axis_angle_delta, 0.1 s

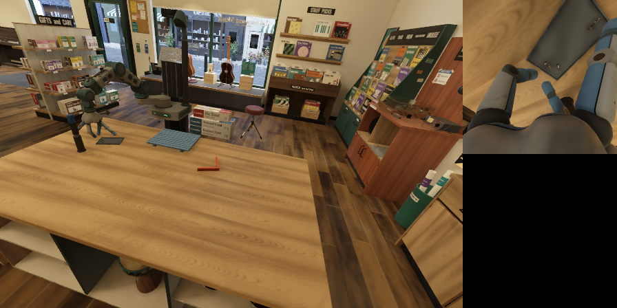R 637 -157 51, 0 0 -100, 97 24 0, 18, tips 0 -18 157, 124 0 139, 0 19 158, -124 0 138. Base. Camera 1580 959 695, -84 -16 -51, -24 96 10

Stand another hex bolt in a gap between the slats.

position: -0.1 0.6 -0.4; rotation: -0.24 0.97 0.00 1.0; gripper: 1.8; thumb: 0.0 0.0 0.0; index: 0.0 0.0 0.0; middle: 0.0 0.0 0.0; ring: 0.0 0.0 -0.1
